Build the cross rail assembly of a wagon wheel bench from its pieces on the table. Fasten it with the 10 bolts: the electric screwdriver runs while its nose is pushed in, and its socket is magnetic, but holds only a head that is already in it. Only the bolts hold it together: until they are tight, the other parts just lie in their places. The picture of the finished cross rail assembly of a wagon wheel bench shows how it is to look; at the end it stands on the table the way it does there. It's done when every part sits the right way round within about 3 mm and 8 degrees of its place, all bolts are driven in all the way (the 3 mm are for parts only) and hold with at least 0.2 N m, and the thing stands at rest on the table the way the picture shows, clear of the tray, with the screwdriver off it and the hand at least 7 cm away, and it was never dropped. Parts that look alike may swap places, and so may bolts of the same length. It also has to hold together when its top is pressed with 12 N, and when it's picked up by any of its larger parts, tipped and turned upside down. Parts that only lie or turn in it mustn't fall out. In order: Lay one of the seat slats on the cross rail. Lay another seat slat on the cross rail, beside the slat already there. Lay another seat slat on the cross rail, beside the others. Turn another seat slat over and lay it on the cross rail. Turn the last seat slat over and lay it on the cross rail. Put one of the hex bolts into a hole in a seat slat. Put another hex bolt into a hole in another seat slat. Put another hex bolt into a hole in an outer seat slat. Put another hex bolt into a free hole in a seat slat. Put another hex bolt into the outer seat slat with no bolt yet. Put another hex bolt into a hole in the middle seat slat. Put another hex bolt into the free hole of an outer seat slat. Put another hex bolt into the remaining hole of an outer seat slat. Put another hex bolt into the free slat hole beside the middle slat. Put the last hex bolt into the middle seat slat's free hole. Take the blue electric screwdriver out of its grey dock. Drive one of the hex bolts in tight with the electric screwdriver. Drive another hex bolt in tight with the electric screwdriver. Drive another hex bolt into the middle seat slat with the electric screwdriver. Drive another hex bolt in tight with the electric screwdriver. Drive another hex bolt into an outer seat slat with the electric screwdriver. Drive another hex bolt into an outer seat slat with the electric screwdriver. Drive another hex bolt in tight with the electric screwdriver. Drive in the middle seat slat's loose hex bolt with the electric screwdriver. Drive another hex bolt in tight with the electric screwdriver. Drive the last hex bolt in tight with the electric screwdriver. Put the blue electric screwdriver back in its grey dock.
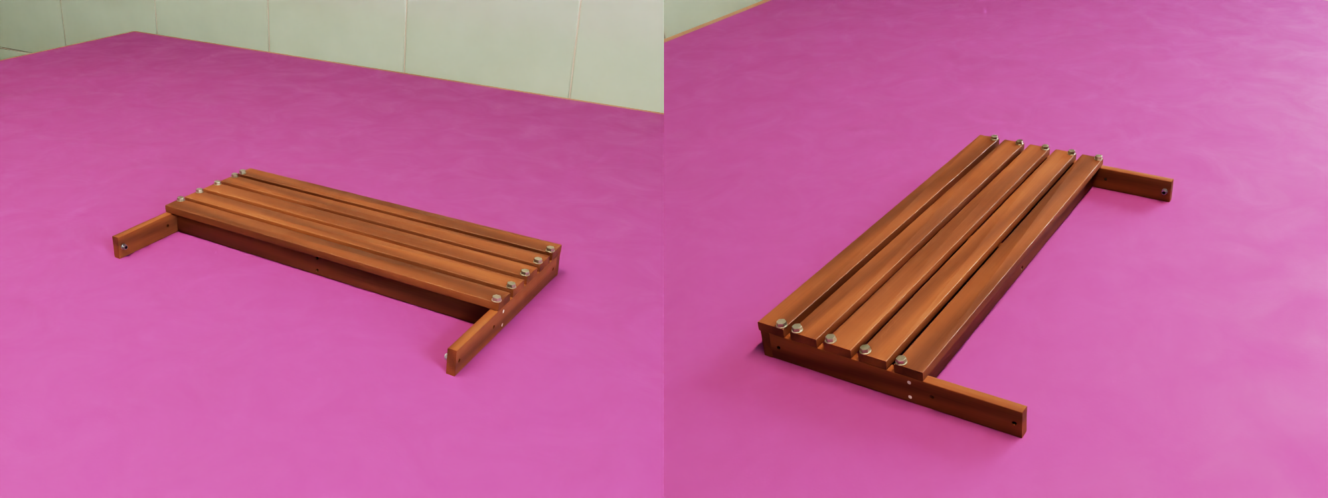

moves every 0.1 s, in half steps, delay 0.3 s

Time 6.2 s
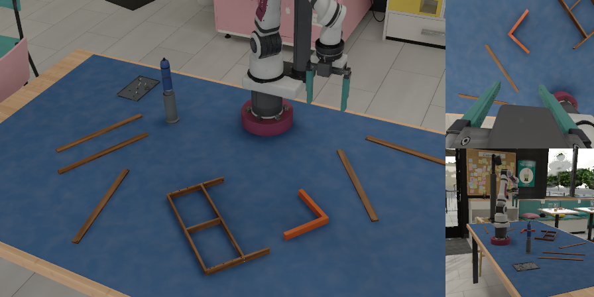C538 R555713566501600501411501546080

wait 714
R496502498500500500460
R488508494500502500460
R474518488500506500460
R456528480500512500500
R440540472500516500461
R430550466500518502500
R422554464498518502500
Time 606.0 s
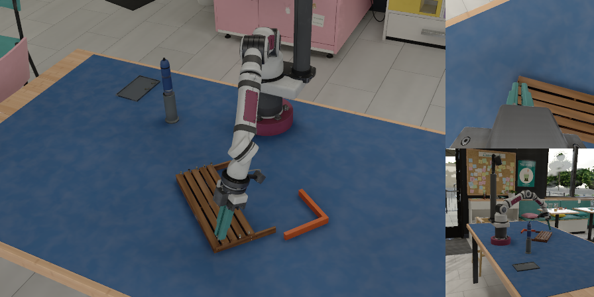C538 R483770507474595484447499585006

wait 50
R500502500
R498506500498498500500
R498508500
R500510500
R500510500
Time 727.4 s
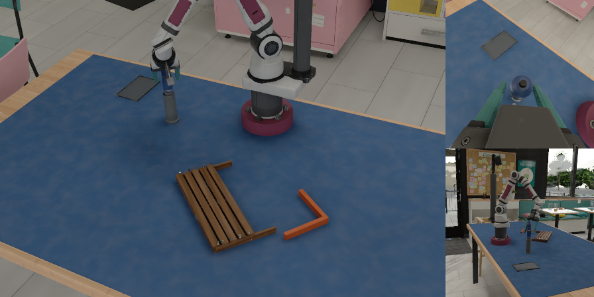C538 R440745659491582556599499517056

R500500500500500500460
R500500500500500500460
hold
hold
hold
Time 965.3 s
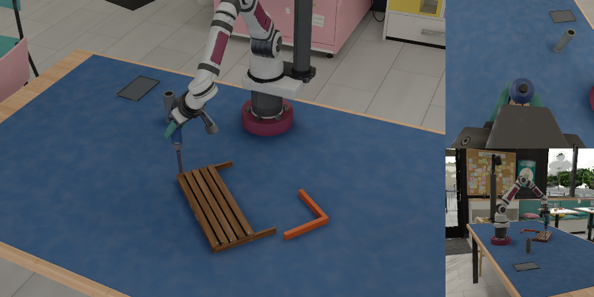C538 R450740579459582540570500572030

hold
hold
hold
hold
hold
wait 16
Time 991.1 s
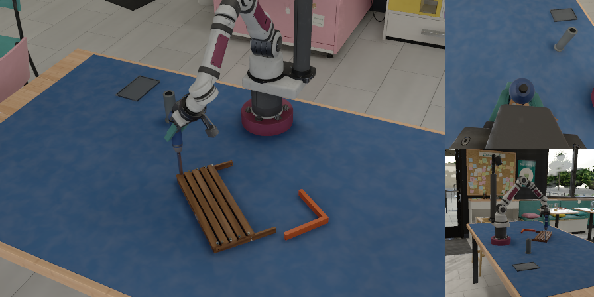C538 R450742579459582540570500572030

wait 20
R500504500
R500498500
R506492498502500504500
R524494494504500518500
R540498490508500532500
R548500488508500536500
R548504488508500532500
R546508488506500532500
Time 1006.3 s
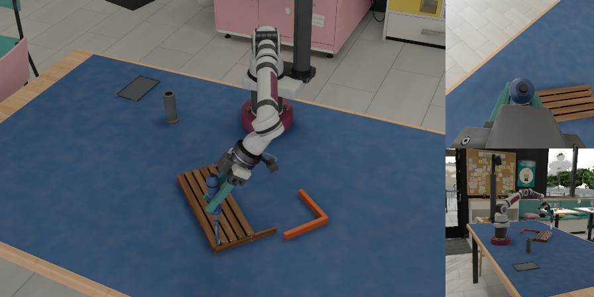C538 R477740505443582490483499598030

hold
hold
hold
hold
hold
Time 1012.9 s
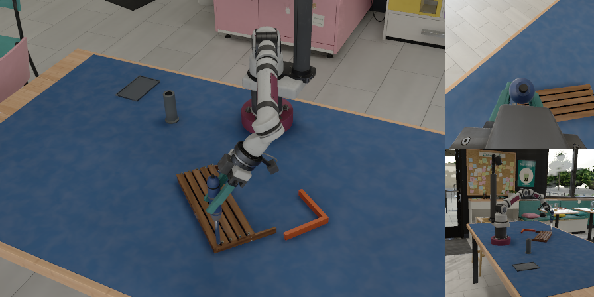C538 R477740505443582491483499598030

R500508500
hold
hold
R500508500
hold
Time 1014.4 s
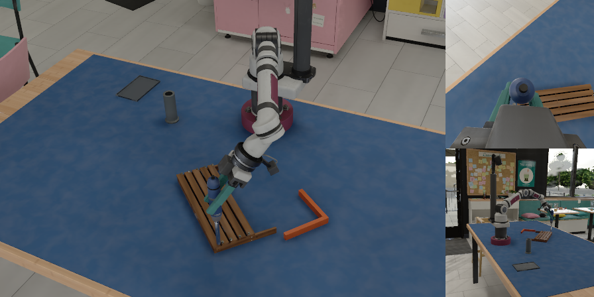C538 R477741504443582491483499598030

hold
R500510500
R500514500
R500516500
R500516500
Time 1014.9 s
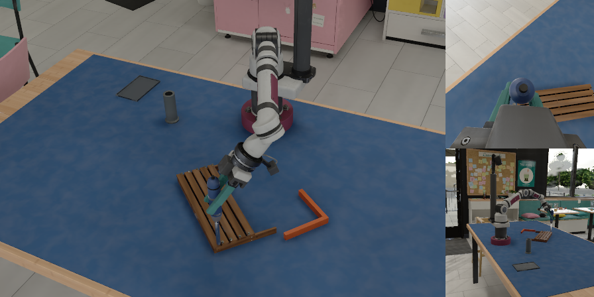C538 R477741505443582491483499598030

R500518500
R498520500
hold
hold
hold
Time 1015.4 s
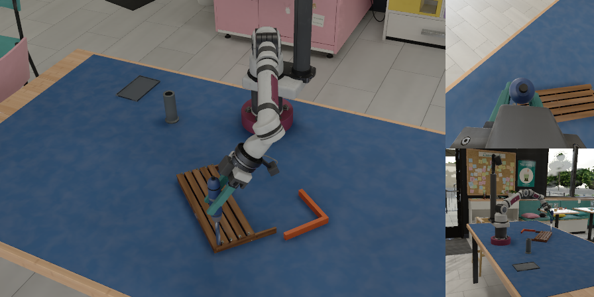C538 R477741504443581491482499598030

hold
hold
hold
hold
hold
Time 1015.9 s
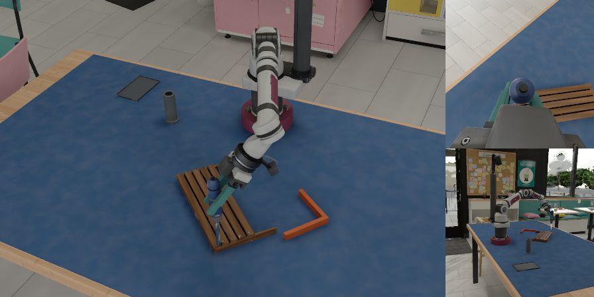C538 R477742504443582491483499598030

R500520500
hold
hold
hold
hold
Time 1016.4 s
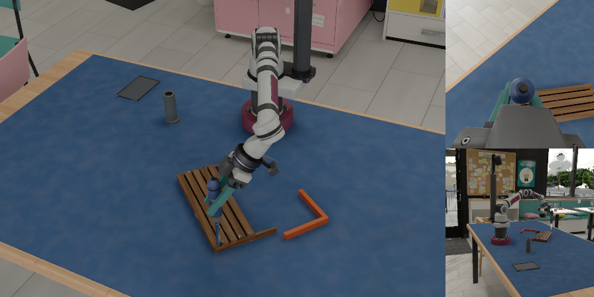C538 R477742504443581491482499598030

hold
hold
hold
hold
hold
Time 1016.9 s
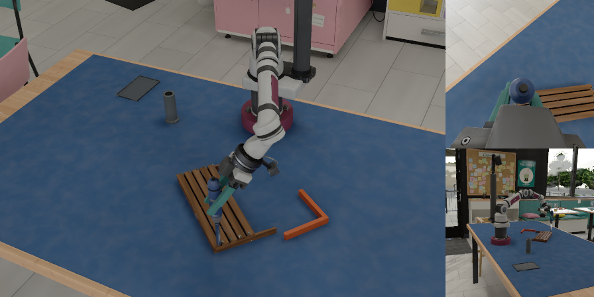C538 R477742504443581490482499598030

R498520500
hold
hold
hold
hold
hold
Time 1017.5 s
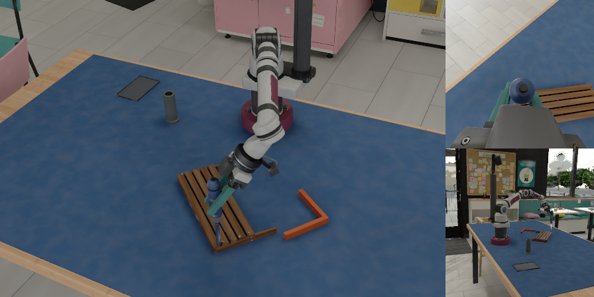C538 R477742504443582491482499598030

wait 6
R500518500
R500516500
R498512500
R498510500
R498508500
R500508500
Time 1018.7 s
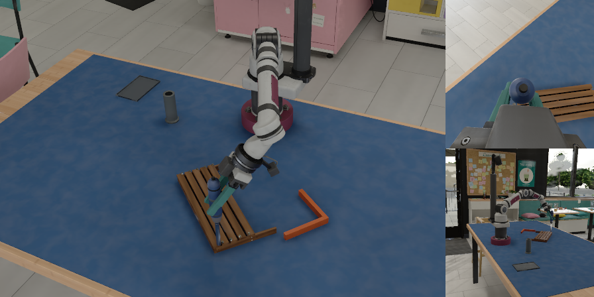C538 R477742504443582491483499598030

hold
hold
hold
hold
hold
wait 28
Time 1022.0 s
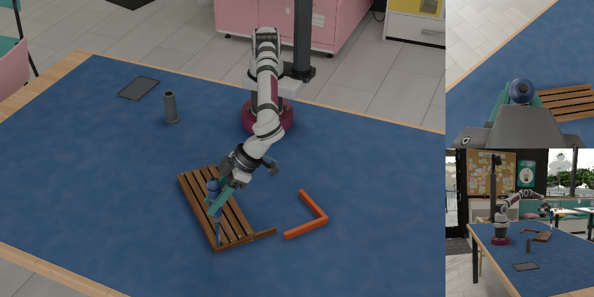C538 R477742504443582491483499598030

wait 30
R500506500
R500500500
R500492502498500498500
R490496514488498492500
R480502530474498484500
R476504540468500478500
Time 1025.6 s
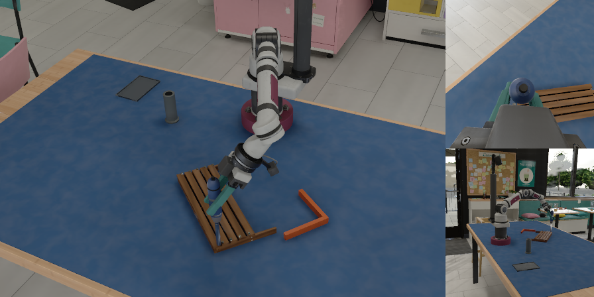C538 R477741505443582490483499598030

R476508542468502478500
R476512542472502480500
R478514542474500480500
R482510534480500484500
R488506522486500488500
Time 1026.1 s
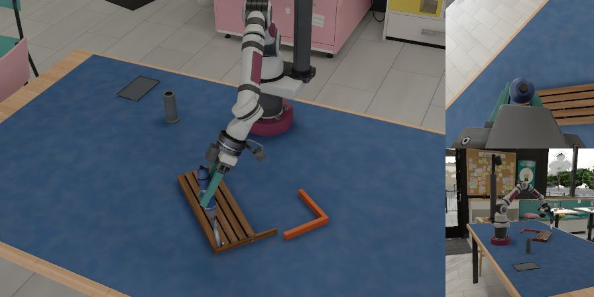C538 R472742512457584467484529594029

R494494512492500494500
R498484504
R502482496502498502500
R506484490506496506500
R510486482512492510500
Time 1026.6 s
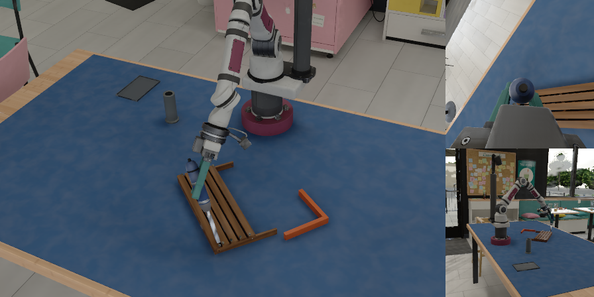C538 R468743519466582455488544589030

R514486476518488514500
R518484470520486518500
R522484466522484522500
R524486466524484522500
R526488466524482520500
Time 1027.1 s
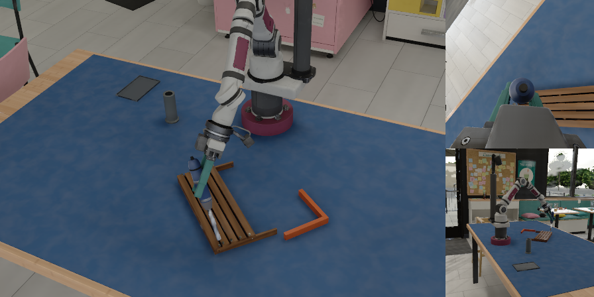C538 R471740515462584461478533592030

R524492468520484518500
R522494472518486516500
R518496480512490512500
R510498488508494508500
R504498494
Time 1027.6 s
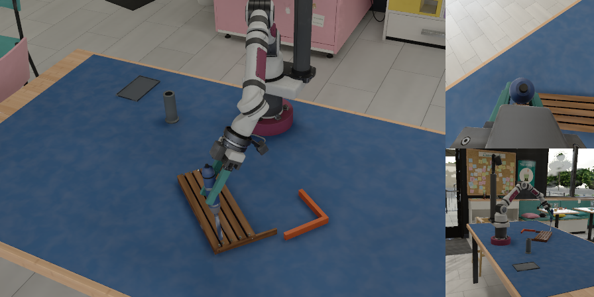C538 R478737505451583474460505591030

hold
hold
hold
hold
hold
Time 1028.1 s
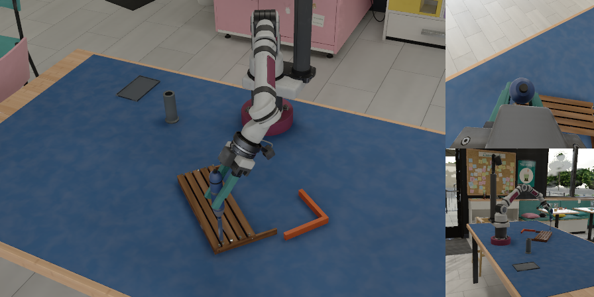C538 R479737504448582475457500590030

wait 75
R500498502500506500500
R500498502500516500500
R498498504500524500500
R498498504500528500500
R498498502500528500500
R498500502500528502500
R500500504500528502500
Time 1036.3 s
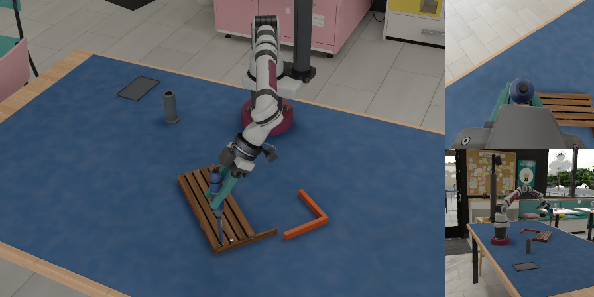C538 R479737505446582484472500596030

R500500504500528500500
R498500502500522500500
hold
hold
R500498500
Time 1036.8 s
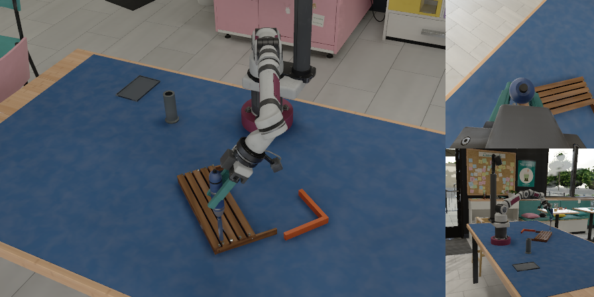C538 R478737505443582498496500600030

hold
hold
R500498500500502500500
hold
hold
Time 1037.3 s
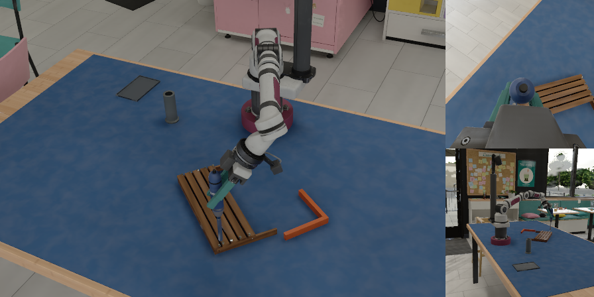C538 R478737505443582498497500600030

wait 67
R502500500
R506502500
R508504500
R506504500
hold
R500502500
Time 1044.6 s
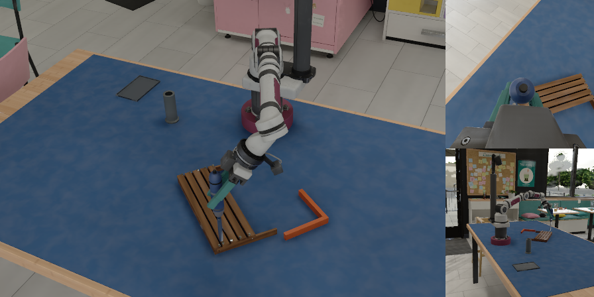C538 R479737505443582499498500600030

R500504498
R500504500
R500502500
R500502500
R500502500
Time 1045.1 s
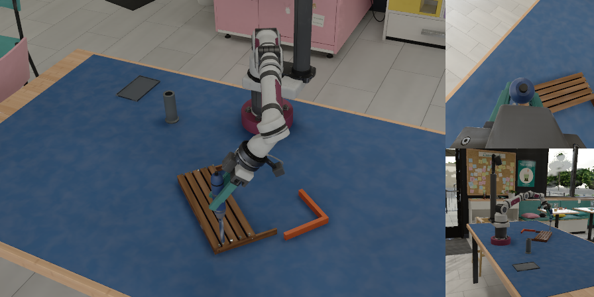C538 R479739505443582499498500600030

R502502500
R502500500
hold
hold
hold
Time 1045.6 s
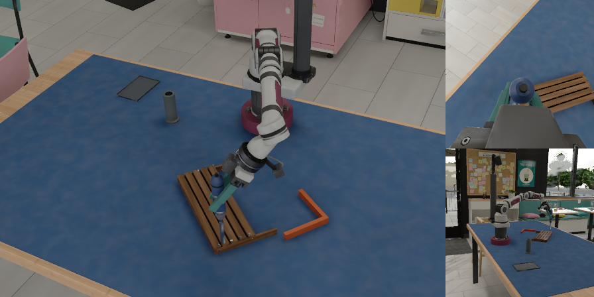C538 R480739505443582499498500600030

hold
hold
hold
hold
hold
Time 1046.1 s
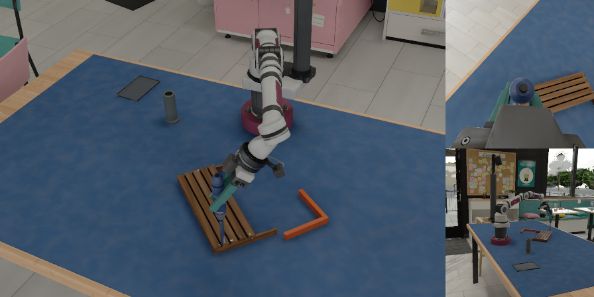C538 R480739505443582499498500600030

hold
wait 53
R502502500
R502504500
R500508500
hold
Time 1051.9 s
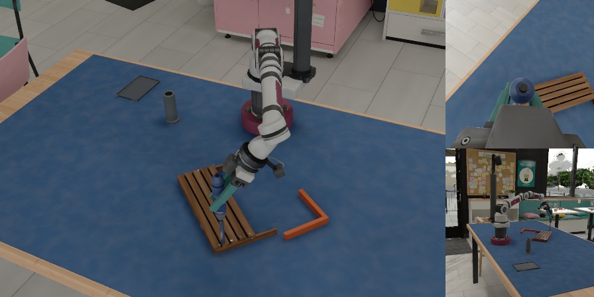C538 R480739505443582499498500600030

R500506500
R500506500
R500508500
hold
hold
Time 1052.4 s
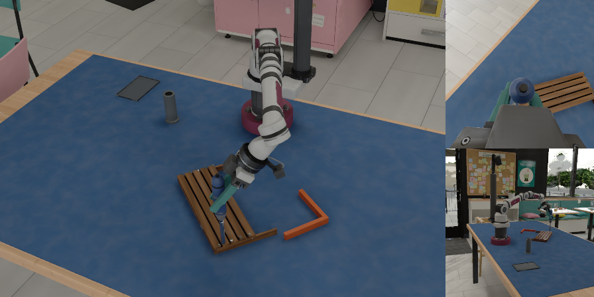C538 R480740505443582499498500600030

R500508500
hold
hold
R500508500
hold
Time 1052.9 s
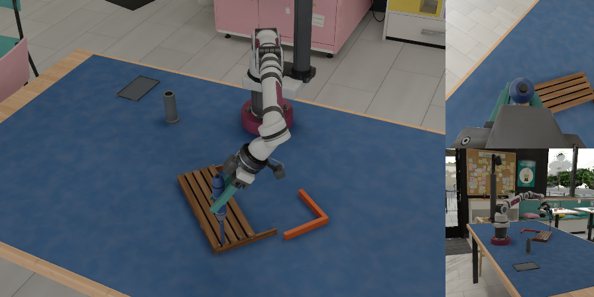C538 R480740505443582499498500600030

hold
hold
R500508500
hold
R500508500
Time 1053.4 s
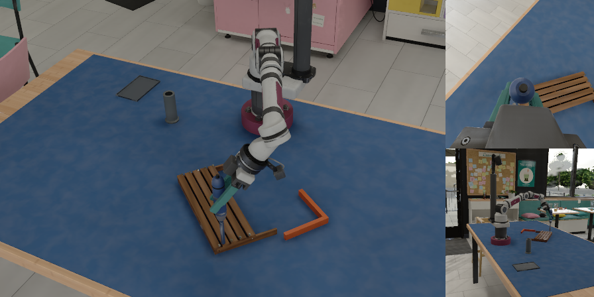C538 R480741505442582499498500600030

hold
hold
hold
hold
hold
